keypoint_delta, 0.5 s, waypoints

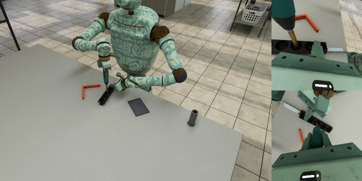R -174 690 991, 0 100 0, 38 0 -92, 32. L -152 816 1048, -76 49 42, 49 0 87, 0. Base. Camera 866, 2 63 77, 100 -3 0

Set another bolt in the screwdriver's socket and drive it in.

R499504500505499490498499508 L500502499501501501501501501
